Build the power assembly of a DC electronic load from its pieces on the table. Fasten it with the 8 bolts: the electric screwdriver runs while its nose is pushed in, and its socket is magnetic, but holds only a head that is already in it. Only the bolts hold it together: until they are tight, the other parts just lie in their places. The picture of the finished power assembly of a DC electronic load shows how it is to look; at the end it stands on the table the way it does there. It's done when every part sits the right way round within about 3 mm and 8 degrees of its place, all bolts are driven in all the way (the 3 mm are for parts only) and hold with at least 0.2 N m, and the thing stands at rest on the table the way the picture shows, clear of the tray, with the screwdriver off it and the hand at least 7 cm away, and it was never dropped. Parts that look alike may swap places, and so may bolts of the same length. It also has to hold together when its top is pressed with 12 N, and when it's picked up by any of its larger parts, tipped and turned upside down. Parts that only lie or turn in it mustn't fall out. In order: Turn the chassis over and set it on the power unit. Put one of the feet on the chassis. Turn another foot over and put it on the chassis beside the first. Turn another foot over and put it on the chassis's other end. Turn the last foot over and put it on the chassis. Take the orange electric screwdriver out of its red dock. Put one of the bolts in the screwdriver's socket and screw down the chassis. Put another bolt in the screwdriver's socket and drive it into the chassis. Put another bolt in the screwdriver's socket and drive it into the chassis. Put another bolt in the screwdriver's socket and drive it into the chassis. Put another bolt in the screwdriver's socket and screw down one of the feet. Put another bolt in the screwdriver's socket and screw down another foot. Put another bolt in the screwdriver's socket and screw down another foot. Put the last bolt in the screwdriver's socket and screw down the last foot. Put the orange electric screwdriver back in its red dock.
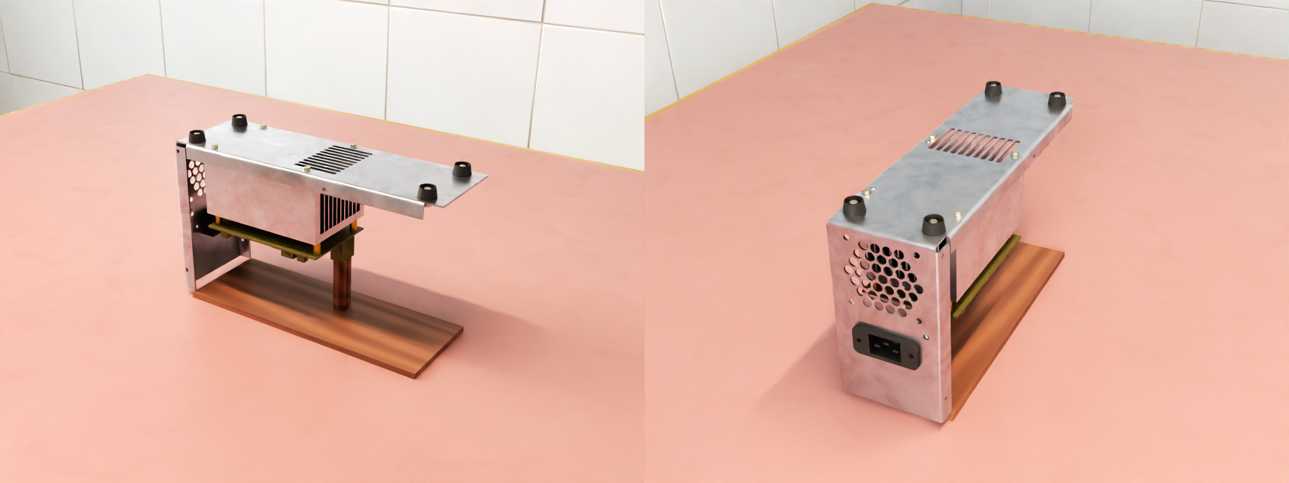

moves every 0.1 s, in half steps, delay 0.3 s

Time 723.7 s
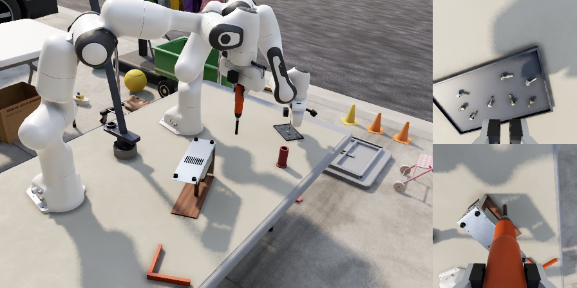C532 R528656578501600498562498422034e413602543 L604743682500600498501498400008e528607680

L501512494500476500500
L502506499500488500500
hold
hold
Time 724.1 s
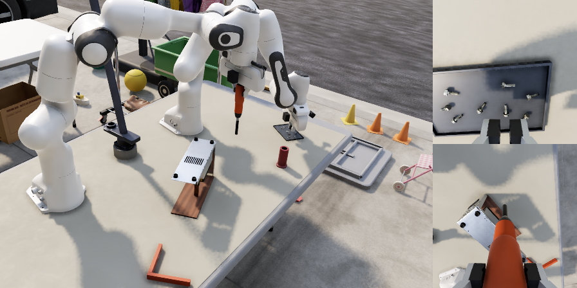C532 R528656578501600498562498422034e413602543 L604747681501600499526499403008e531610677

hold
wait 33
L499508498500498500500
L499516498
L498520501
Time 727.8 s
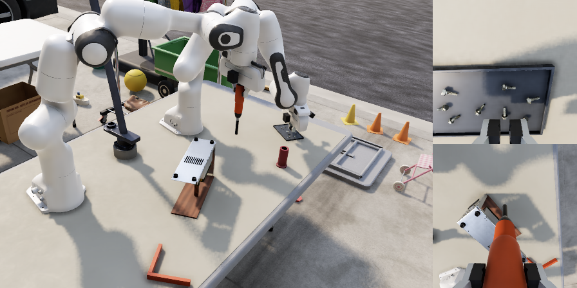C532 R528656578501600498562498422034e413602543 L605748681501600499529499404008e532611676

L501516502
L501512502
L500510500
L500506500
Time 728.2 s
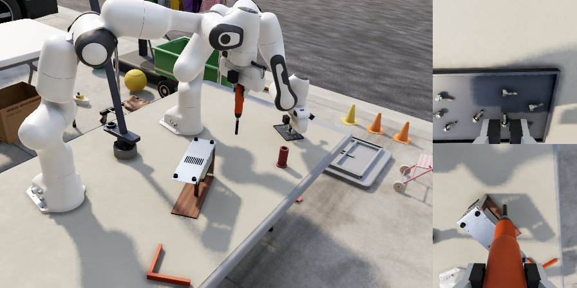C532 R528656578501600498562498422034e413602543 L604751681501600499530499404008e533612676

L499506498
L499504498
L500504500
L500504500
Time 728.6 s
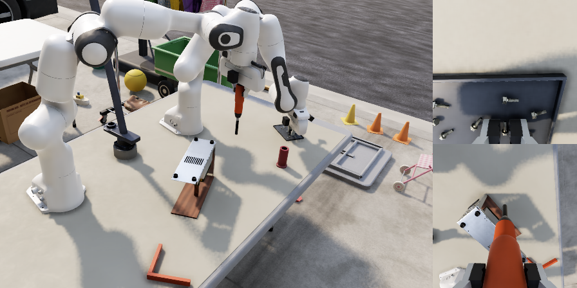C532 R528656578501600498562498422035e413602543 L605753681501600499530499404008e535613676

L500504500
hold
L500502500
L500502500
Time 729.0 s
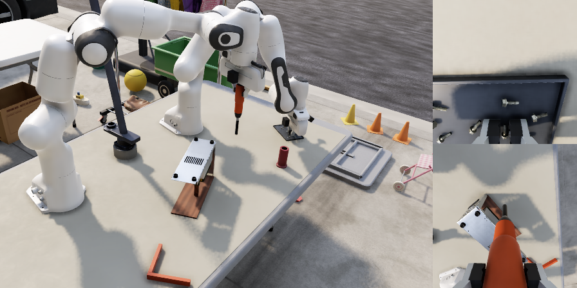C532 R528656578501600498562498422034e413602543 L604754681501600499529499404008e535614676

hold
L500502500
hold
L500504500
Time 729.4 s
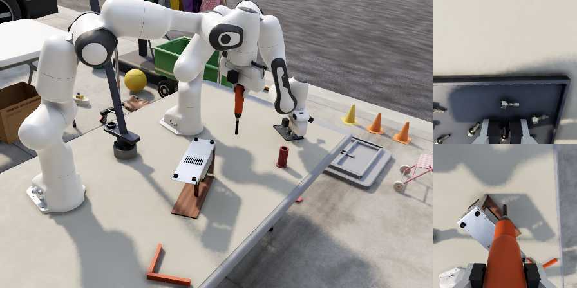C532 R528656578501600498562498422034e413602543 L604754680501600499529499404008e536614676

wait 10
L500502500
L501502502500498500492
hold
L500500500500500500500
hold
hold
hold
hold
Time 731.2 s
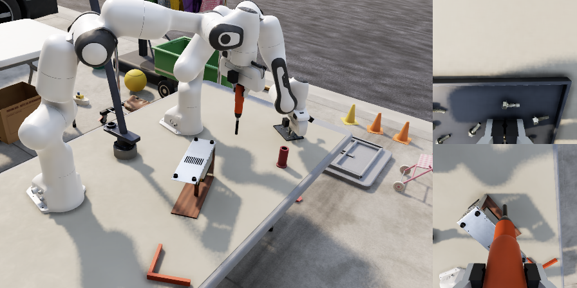C532 R528656578501600498562498422034e413602543 L604754681500600499530499405002e536614676

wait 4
L501494502
L501488502
L500478500
L499478498
L500484500
hold
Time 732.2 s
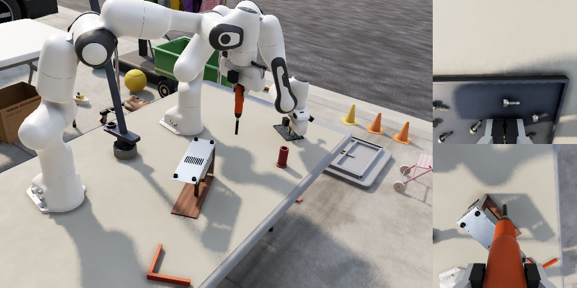C532 R528656578501600498562498422034e413602543 L605753681501600499530499405002e535614676

L500500500
hold
hold
hold
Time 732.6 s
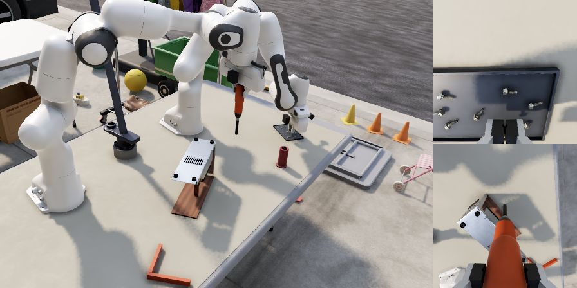C532 R528656578501600498562498422034e413602543 L605750681501600499530499405002e533612676

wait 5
L495488494498500501500
L487472483494498505500
L472462461489494511500
L453462438483492521500
R500498500500508500500 L440466418479490526500
R500498500500522500500 L436468410478490527500
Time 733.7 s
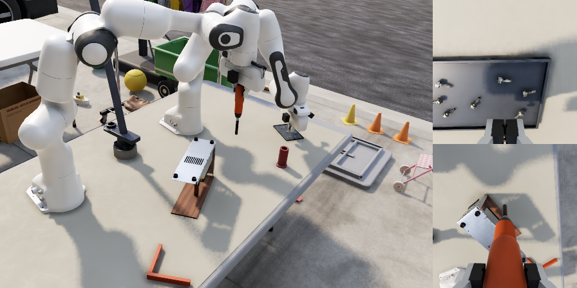C532 R528656578501600498562498422034e413602543 L603746678499600496531497405002e531610676

R498498501500532500500 L435468409478490530500
R498498501500536500500 L436464410476490531500
R498498501499536498500 L436462413476490531500
R499498498499536498500 L433462413479490531500
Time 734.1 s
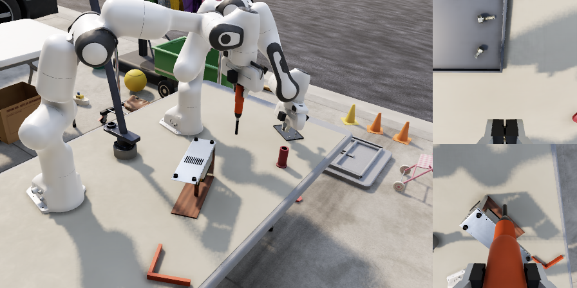C532 R528656577501600498553498415035e413602543 L591739662483597482539490409002e523604676

R499498498502536499500 L433462413479490531500
R502496499502538499500 L433460410479490531500
R500498500500538500500 L433460410477492533500
R500498500500538500500 L432460411477492533500
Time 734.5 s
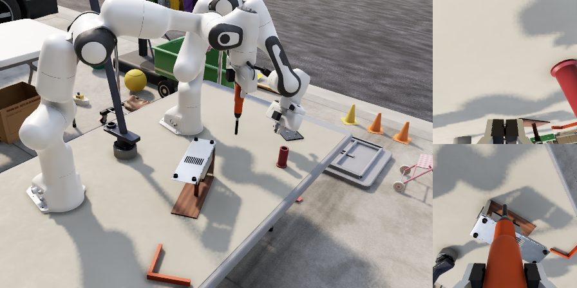C532 R528656577501600497529497404035e412601544 L577732643465587465549485414002e517601676

R502498499500536500500 L432460411480492533500
R502496499500536500500 L435460411480492533500
R500498500500536500500 L436460410480494533500
R500498500500538500500 L439460413481494535500
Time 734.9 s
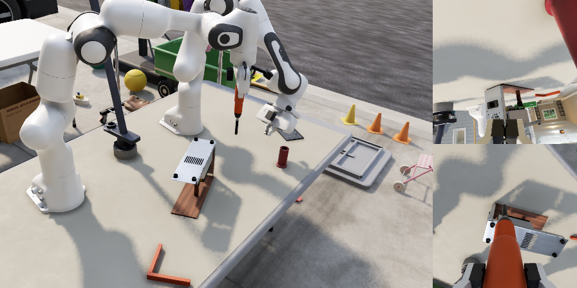C532 R528656577501600498501498400035e412601544 L564724625451572451558485420002e513599674

R500498500500538500500 L439462413481494535500
R500498500500538500500 L440462415481494535500
R500498500500536500500 L438462416481496535500
R500498500502536499500 L437460417481496535500
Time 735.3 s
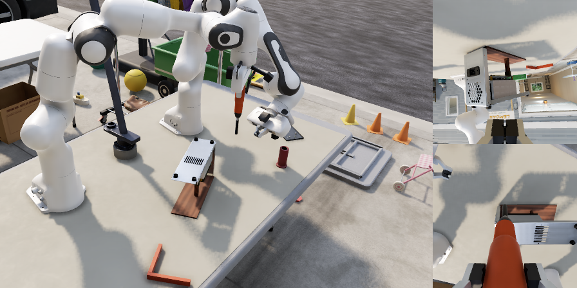C532 R529655577500600498473498404035e412601544 L551715607439552440565489425002e512599672

R500498500502536499500 L439468421485496529500
R499498498500538500500 L441480427487498523500
R500498500500534500500 L448492439491498514500
R500498500500530500500 L459502453
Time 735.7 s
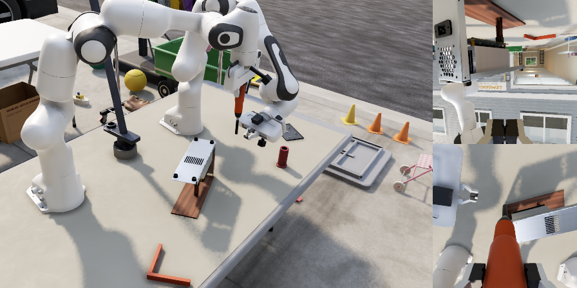C532 R529655577500600498448499415035e412601545 L538707590431529433569496428002e513600668

R500498500500522500500 L474506469
hold
L499500498500500500500
L500500500
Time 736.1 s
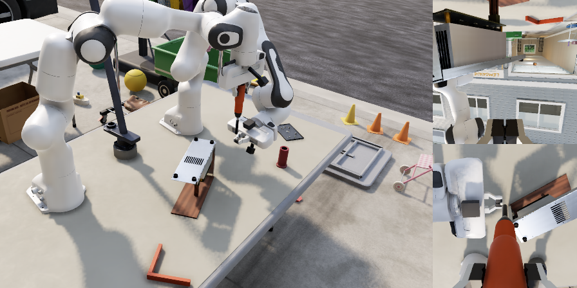C532 R528655577500600499429499430035e412601545 L529706578430519431570498428002e514601664

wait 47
R500500500
R498506501
R497512502
R498516504
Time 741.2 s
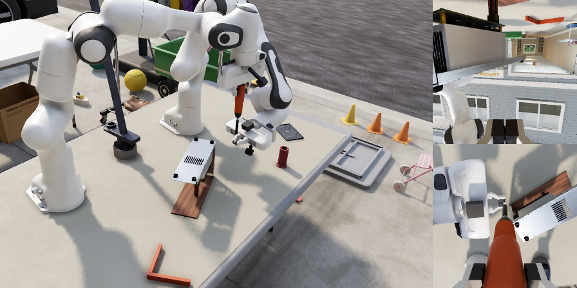C532 R528655576500600499427499431034e412601545 L528707577430519431570499428002e514602664

R500516503
R498516501
R500512500
R500510500 L500498500
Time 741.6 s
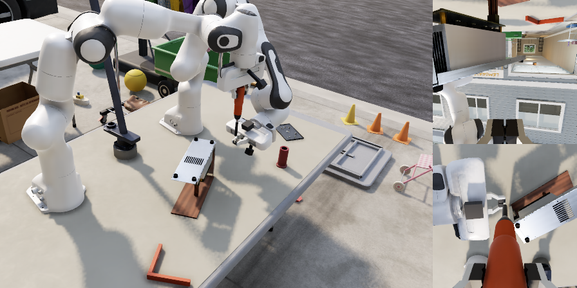C532 R528658577500600499427499431034e412601545 L528707577430519431570499428002e514602664

R500508500
R500506500
R500502500
R500502500
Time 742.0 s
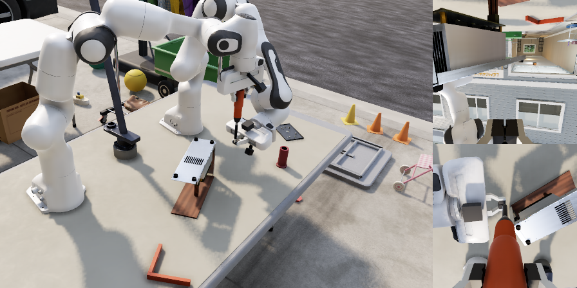C532 R528661577500600499427499431034e412601545 L528706577430519431570499428002e514602664

R500502500 L500500500
R500504500
R500504500
hold
hold
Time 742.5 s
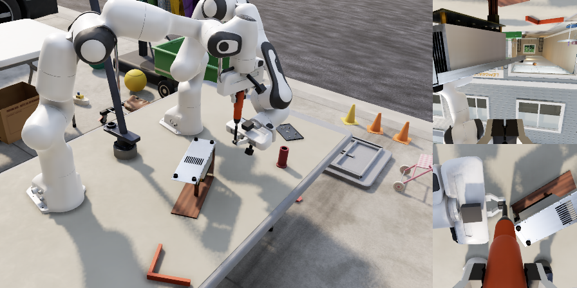C532 R528662577500600499427499431034e412601545 L528707578430519431570499428002e514602664

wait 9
R500504500500488500500
R500502500500462500500
R500502500500442500500
R500502500500434500500
R500502503500434500500
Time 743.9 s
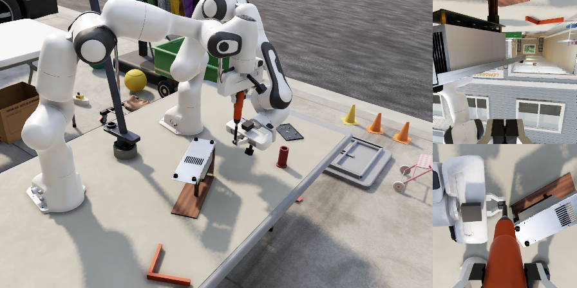C532 R528662577500600498432499427034e412601545 L528707577430520431570499428002e514602664

R498502501500434500500
R499502498500434500500
R499502498500434500500
R499502498500434500500
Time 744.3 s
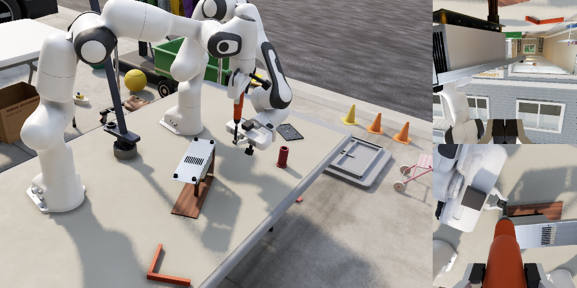C532 R528662578500600498474498404034e412601545 L528707578430520431570499428001e514602664

R499502498500434500500
R499502498500434500500
R502498499500436500500
R500498500500436500500
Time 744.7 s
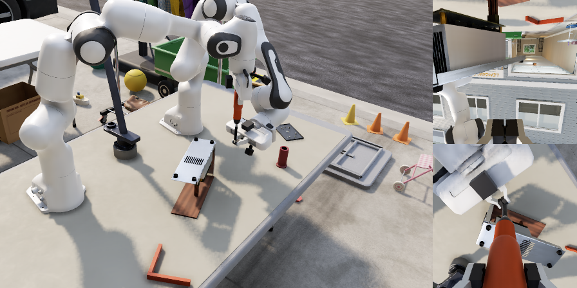C532 R528663578501600498523498403034e412601544 L528707577430519431570498428002e514602664

R500498500500434500500
R498498501499434498500
R500500500500434500500
R500500500500448500500
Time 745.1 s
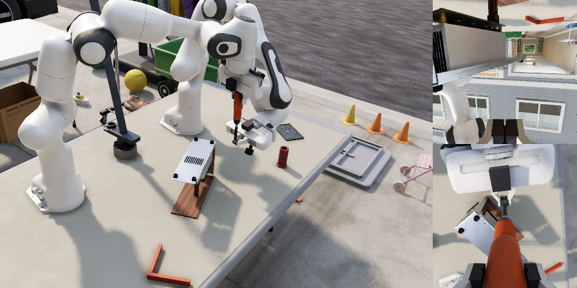C532 R528663578502600499565498424034e412601543 L528707577430519431570498428002e514601664

R500500500500474500500
hold
R500498500500500500500
hold
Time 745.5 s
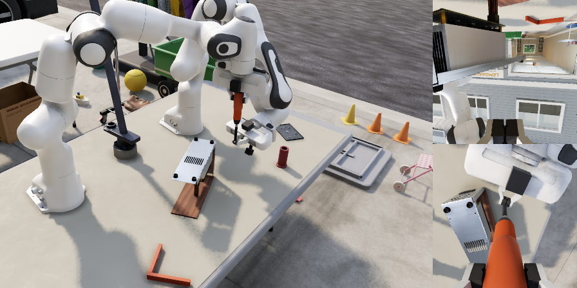C532 R527663578502600500590498458034e412601542 L528707578430519431570499429002e514601664

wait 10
L500500500500500500514
L500500500500500500508
hold
hold
L506500505
